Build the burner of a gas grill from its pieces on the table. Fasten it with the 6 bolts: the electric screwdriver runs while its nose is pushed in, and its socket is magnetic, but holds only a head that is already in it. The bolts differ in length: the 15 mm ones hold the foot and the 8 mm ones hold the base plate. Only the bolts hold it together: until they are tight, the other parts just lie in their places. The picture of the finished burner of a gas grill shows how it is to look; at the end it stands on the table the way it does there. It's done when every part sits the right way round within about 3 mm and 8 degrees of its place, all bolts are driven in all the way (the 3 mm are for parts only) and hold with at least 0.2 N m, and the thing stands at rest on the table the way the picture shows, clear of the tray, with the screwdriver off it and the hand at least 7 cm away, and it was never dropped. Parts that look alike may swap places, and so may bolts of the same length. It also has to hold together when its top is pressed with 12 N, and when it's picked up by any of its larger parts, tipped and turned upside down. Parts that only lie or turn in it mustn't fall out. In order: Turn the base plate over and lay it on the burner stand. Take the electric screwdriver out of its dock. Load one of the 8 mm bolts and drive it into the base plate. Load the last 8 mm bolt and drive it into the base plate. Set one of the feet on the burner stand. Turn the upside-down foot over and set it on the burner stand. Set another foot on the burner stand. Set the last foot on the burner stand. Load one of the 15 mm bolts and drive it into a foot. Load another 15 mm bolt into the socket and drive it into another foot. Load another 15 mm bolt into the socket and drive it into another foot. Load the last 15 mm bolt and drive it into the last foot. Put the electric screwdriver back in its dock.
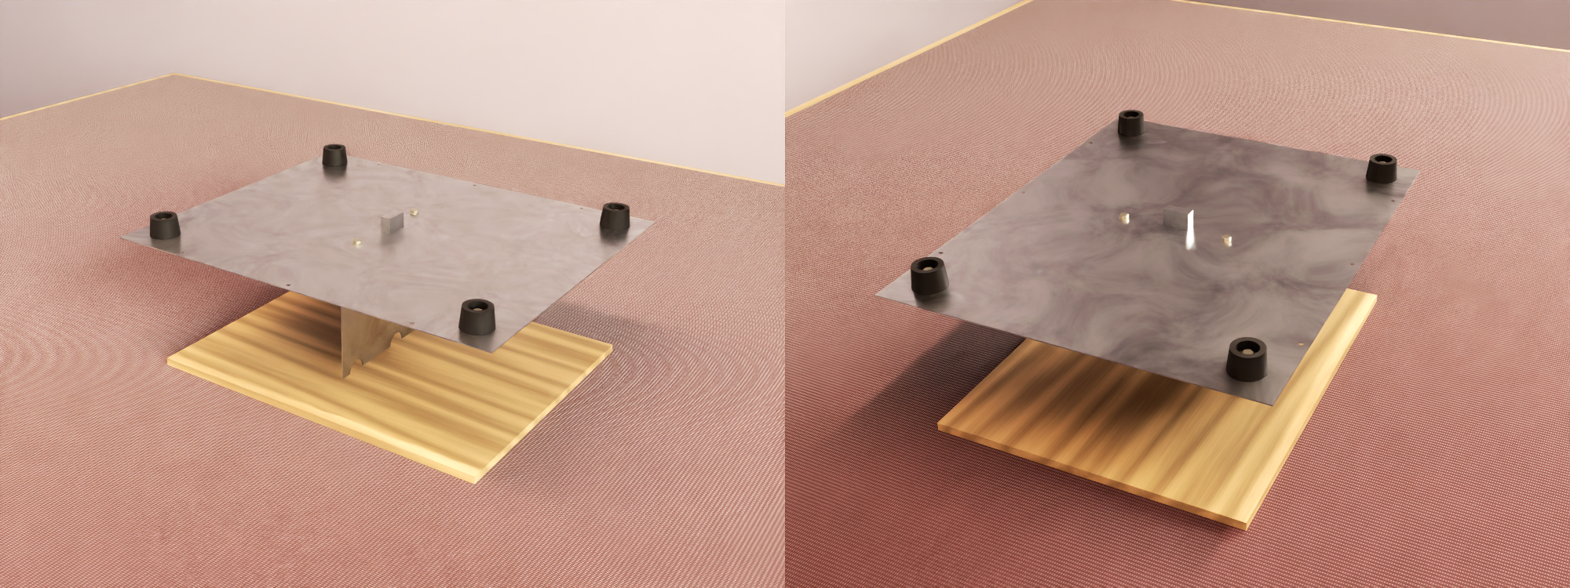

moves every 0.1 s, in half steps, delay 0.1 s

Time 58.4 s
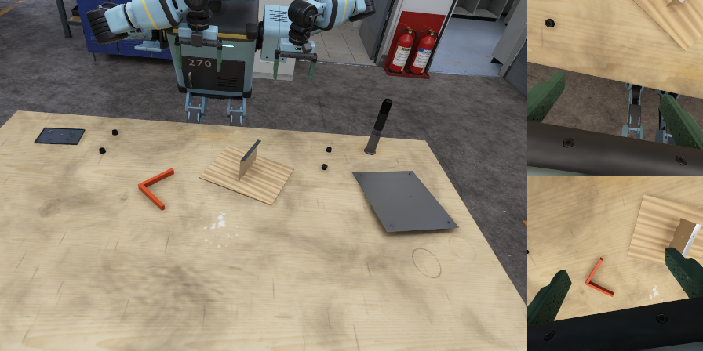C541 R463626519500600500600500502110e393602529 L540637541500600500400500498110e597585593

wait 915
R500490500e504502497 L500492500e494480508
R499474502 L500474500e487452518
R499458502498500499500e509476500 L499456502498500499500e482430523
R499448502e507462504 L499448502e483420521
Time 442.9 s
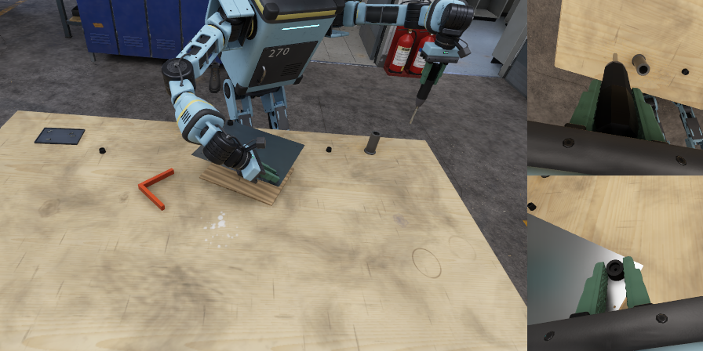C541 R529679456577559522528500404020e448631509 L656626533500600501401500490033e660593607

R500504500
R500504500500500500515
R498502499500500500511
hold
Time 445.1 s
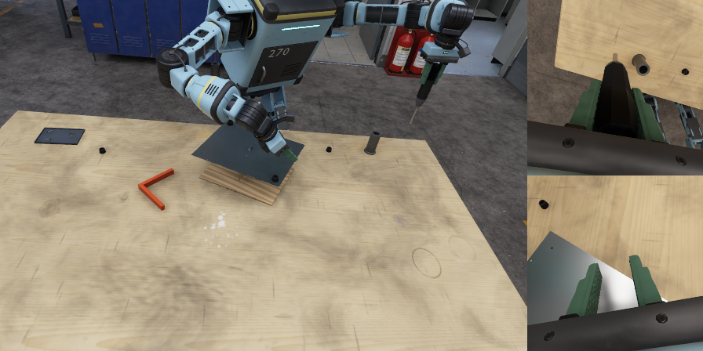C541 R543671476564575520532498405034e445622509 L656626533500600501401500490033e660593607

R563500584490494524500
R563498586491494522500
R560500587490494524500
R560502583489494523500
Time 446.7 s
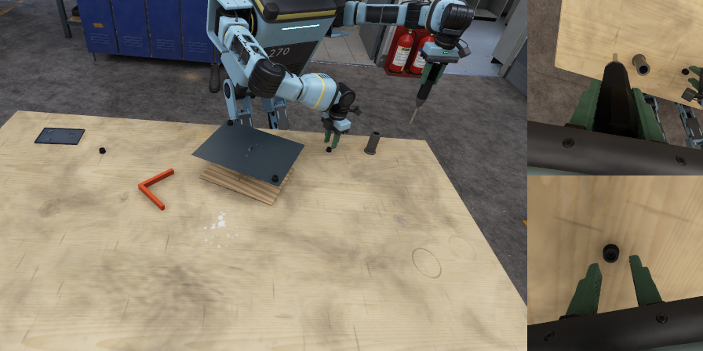C541 R588703536500600501551500414034e519626511 L656626533500600501401500490033e660593607

R501520503
R500508500
R500502500
hold
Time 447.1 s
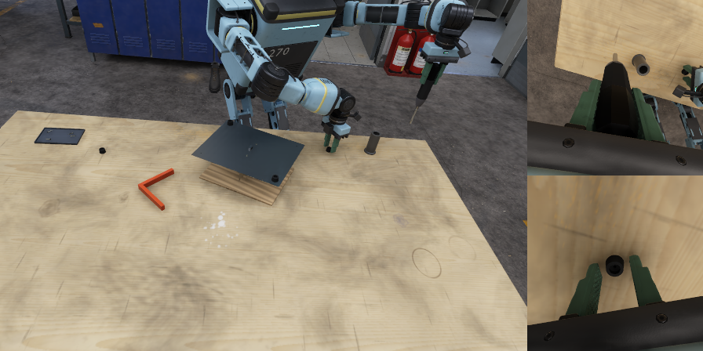C541 R588706537500600500551500414034e519628512 L656626533500600501401500490033e660593607

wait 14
R500504500
R500508500
R499508502
R499506502
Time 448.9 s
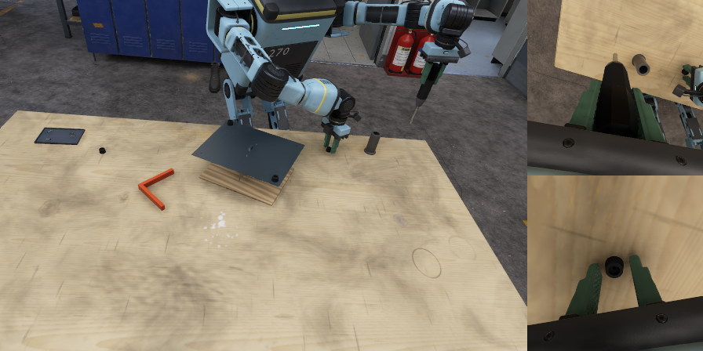C541 R588707537500600500551500414034e519628512 L656626533500600501401500490033e660593607

hold
hold
R498500499500500500466
hold
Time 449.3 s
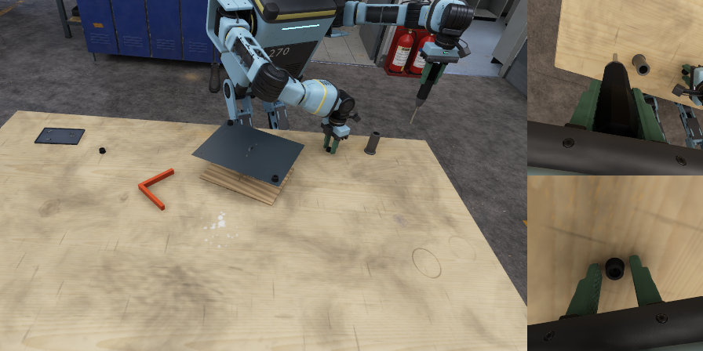C541 R588708537500600500551500414033e519629512 L656626533500600501401500490033e660593607

hold
hold
hold
R499494502
R497488501
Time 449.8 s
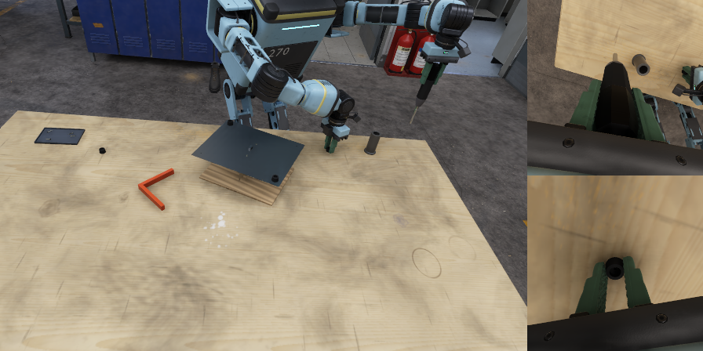C541 R588708537500600500551500414020e519629512 L656626533500600501401500490033e660593607

R492478494
R483468485
R469458472
R454452462
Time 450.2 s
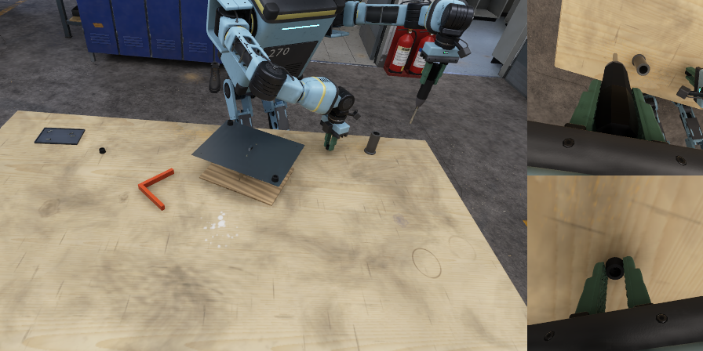C541 R586704535500600500551500414020e517626510 L656626533500600501401500490033e660593607

R443450452
R435450446
R434450443
R436450444e425460481
